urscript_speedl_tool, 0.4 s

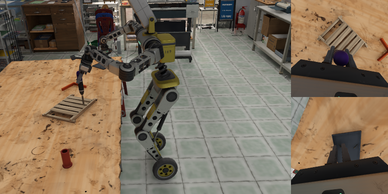R -376 863 2302, 0 100 0, -53 0 -85, 14. L -432 685 1522, -47 88 -9, -18 0 98, 32. Base. Camera 1664, -1 47 88, 100 2 0

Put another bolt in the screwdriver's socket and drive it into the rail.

speedl(in_tool([-0.001, 0.000, 0.013, -0.01, 0.00, 0.02]), a=5) # right
rq_move(222) # right
speedl(in_tool([0.000, 0.000, 0.000, 0.00, 0.00, 0.00]), a=5) # left
rq_move(254) # left
set_base([0.000, 0.000, 0.000])
